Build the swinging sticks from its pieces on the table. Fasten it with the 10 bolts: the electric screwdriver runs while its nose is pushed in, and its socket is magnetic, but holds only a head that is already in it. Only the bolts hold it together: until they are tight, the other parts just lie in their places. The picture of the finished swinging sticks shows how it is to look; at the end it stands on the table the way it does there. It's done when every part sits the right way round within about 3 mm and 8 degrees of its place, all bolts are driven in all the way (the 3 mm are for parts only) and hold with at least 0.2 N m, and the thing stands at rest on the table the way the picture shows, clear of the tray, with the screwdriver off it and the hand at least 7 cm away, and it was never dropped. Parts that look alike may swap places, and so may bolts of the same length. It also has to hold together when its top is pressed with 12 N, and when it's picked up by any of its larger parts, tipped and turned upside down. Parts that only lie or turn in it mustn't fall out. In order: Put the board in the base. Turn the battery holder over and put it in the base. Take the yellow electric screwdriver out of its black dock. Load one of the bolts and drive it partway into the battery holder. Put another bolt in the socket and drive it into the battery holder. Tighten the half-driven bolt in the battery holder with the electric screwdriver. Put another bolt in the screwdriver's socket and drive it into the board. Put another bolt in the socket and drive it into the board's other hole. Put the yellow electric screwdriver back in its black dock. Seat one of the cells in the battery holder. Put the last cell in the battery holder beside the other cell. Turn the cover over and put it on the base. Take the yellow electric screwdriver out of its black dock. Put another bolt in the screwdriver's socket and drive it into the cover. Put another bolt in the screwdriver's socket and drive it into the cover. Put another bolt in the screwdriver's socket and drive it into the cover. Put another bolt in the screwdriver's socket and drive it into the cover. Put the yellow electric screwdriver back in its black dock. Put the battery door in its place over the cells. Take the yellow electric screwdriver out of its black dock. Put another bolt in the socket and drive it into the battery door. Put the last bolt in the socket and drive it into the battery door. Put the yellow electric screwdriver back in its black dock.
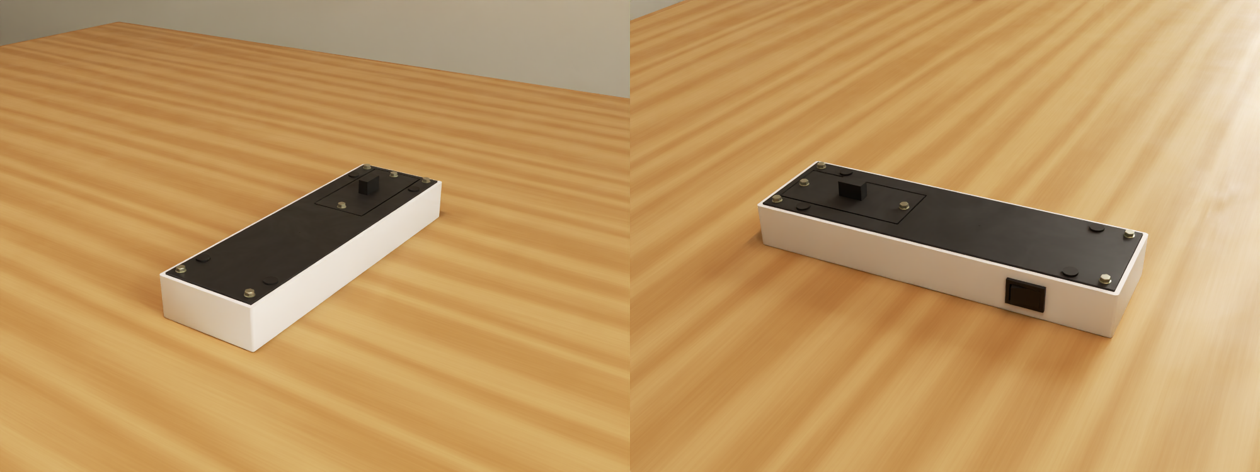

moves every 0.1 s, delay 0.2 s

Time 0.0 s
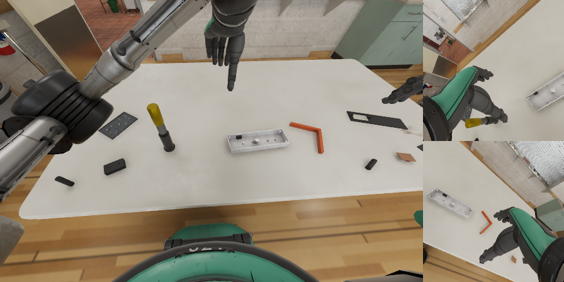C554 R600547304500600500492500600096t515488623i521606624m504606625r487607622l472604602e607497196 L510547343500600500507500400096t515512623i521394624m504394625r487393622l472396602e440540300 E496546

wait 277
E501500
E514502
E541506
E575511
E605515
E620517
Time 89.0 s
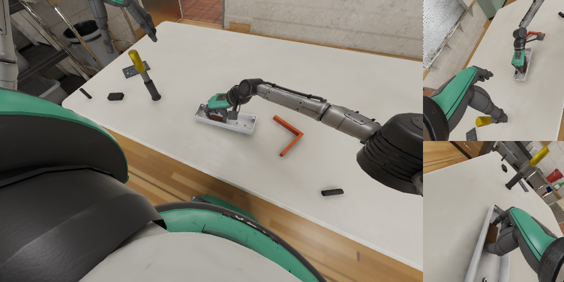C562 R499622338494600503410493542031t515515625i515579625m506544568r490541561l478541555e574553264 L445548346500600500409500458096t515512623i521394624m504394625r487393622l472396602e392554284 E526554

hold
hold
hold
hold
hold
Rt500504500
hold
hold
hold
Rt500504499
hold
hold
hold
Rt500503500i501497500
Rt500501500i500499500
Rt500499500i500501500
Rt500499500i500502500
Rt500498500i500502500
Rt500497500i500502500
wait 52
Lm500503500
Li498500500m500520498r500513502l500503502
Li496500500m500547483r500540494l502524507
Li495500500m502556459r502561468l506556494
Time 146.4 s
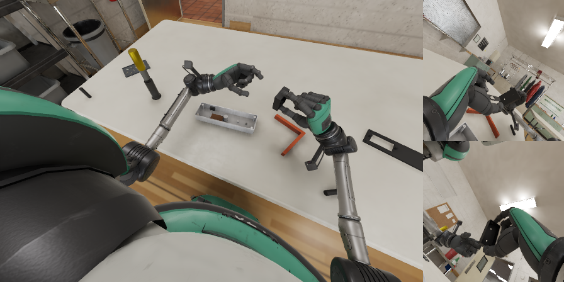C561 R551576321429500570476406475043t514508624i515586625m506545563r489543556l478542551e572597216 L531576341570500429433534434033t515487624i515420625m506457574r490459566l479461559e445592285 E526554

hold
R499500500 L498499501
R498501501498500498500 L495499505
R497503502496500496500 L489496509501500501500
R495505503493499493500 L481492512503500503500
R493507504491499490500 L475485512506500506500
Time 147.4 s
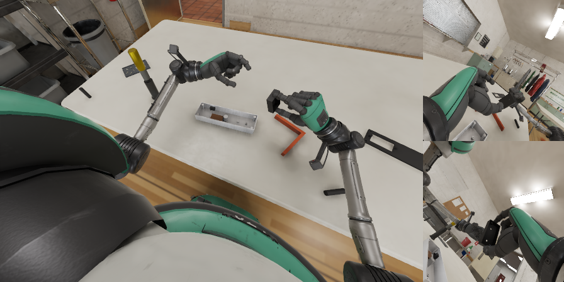C561 R548579323429518568464408487043t514508624i515586625m506545563r489543556l478542551e577595215 L522571346570510429431534436033t515487624i515420625m506457574r490459566l479461559e438588289 E526554

R491509506487499486500 L469471502513500513500
R490509507488500486500 L470474501513500513500
R490509507488500486500 L470475501513501513500
R490509507487499487500 L470477501512501512500e475474509
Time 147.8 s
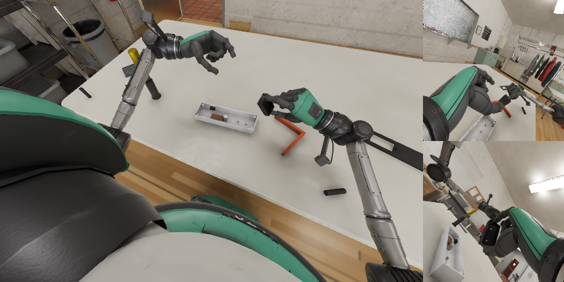C561 R543585326435546561444417504043t514508624i515586625m506545563r489543556l478542551e586592216 L507559347566537435425532442033t515487624i515420625m506457574r490459566l479461559e426581294 E526554

R490509507487499487500 L469478501513500512500
R490510507487500486500 L469481500513500513500
R490510507488500486500t502522498 L469483500513500513500
R490509508488499486500 L470484501513500513500
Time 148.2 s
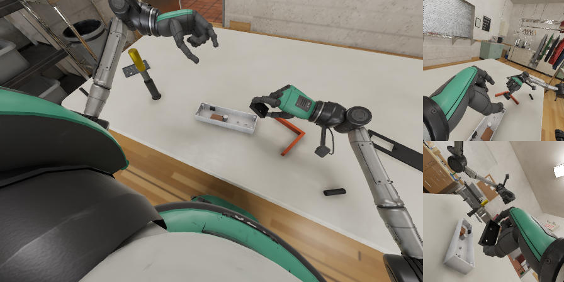C561 R540590328446567550430431517043t514508624i515586625m506545563r489543556l478542551e593586221 L494551348557559443419528448033t515487624i515420625m506457574r490459566l479461559e416571297 E526554

R490510508488499486500e510483525 L470485501513501513500
R490510507487499486500 L470487501512501513500
R489511507487500486500 L470490501512500513500
R489510507488499487500 L470491501513500513500
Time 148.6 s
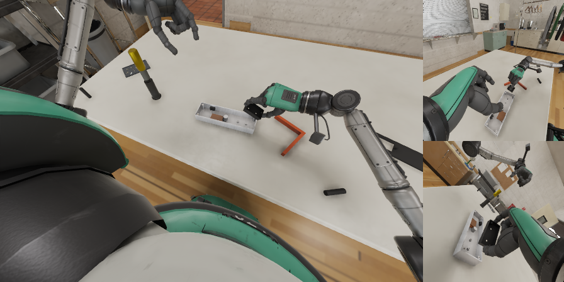C561 R536595331460584536418450527042t515508624i515586625m506545563r489543556l478542551e597580229 L482546349544578456415522453033t515487624i515420625m506457574r490459566l479461559e408562298 E526554

R489510507488499486500 L470493500513501513500
R489510508488499486500 L470495500513500513500
R489511509487500486500 L470497500513500513500
R490511508488500487500 L470498500513500513500
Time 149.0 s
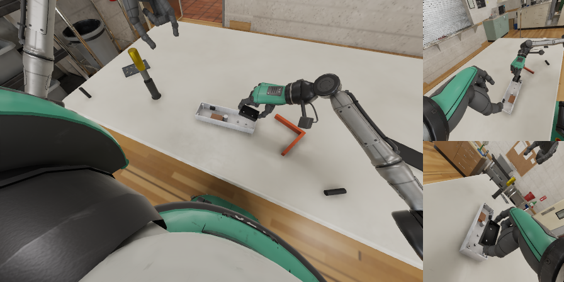C561 R532600333477595520410472533042t515508624i515586625m506545563r489543556l478542551e596574240 L469543350529591471411514456033t515487624i515420625m506457574r490459566l479461559e402554297 E526554

R491510507489500488500 L471500500512500513500
R492508506492499490500 L473501499512500513500
R494505504494499493500 L475502499511500512500
R497503502497500496500 L479502499509501509500
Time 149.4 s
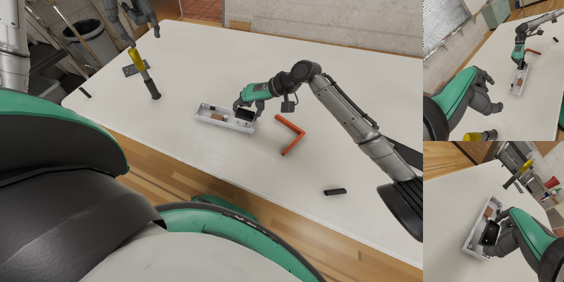C561 R529605336494600503407494535042t515508624i515586625m506545563r489543556l478542551e591568252 L456543351513598488410506457033t515487624i515420625m506457574r490459566l479461559e398551294 E526554

R499500501499500498500 L486502500506501506500
L492501500503500504500
hold
hold
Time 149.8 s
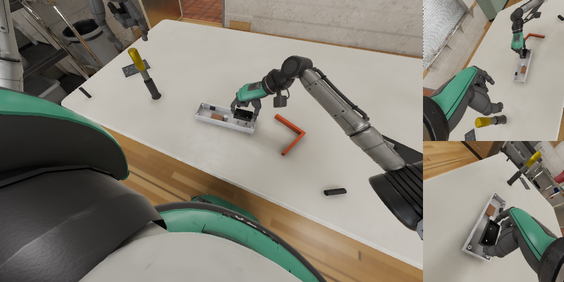C561 R528606337500600499406500535042t515508624i515586625m506545563r489543556l478542551e587566256 L448544351502600500409501458033t515487624i515420625m506457574r490459566l479461559e397553291 E526554

hold
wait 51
R500501499
R500502499
R500505499
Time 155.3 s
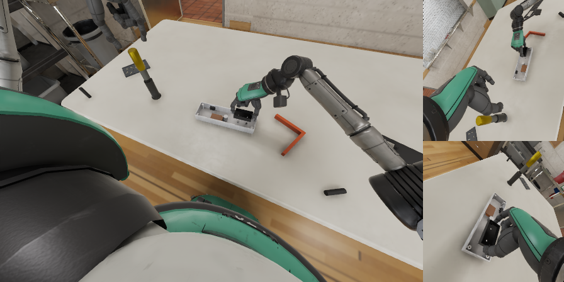C561 R528606337500600499406500535042t515508624i515586625m506545563r489543556l478542551e587566256 L448544351500600500409500458033t515487624i515420625m506457574r490459566l479461559e396553291 E526554

R501508500
R501512500
R501513500
R500513500
